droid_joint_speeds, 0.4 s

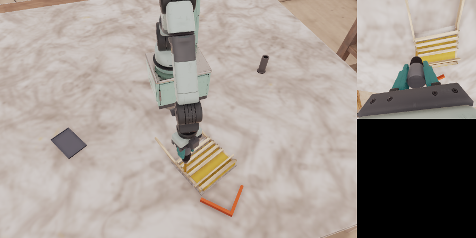R joints 11 33 2 114 -3 34 -30, 432 -104 194, -1 0 -100, -38 92 0, 36. Camera 901 -280 1010, -59 19 -78, 30 95 0

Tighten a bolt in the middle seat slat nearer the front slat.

[0.02, 0.02, 0.00, -0.01, 0.00, -0.01, -0.02, 1.00]
